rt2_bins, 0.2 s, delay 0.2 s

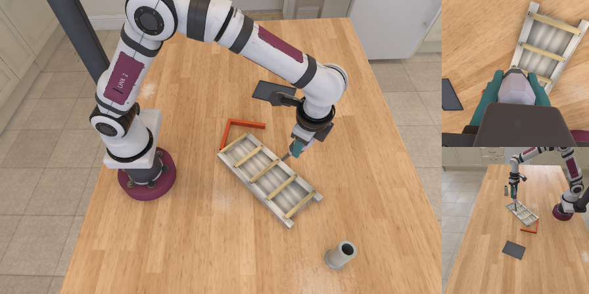R 432 -16 942, 4 18 -98, -59 -79 -17, 33. Camera 282 -392 1489, -7 57 -82, 100 3 -6

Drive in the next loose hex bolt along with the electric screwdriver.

0 123 129 121 145 134 136 182
